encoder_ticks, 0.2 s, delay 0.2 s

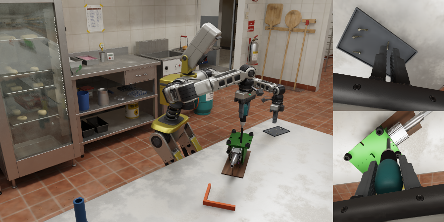R joints 115 47 -94 91 -72 104 -118, 454 -236 282, 0 0 -100, -27 -96 0, 35. L joints 76 49 -78 79 -99 89 23, 517 307 63, 0 -1 -100, 11 99 0, 8. Torso joints 329. Base. Camera 799 -1554 798, -47 81 -35, 86 51 -1
3359,2578,983,3089,1227,3229,705,35,2916,2604,1157,2950,923,3066,2310,8,329,0,0,2048

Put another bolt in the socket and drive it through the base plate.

3355,2579,982,3092,1225,3225,708,25,2915,2604,1157,2950,923,3066,2310,9,329,0,0,2048
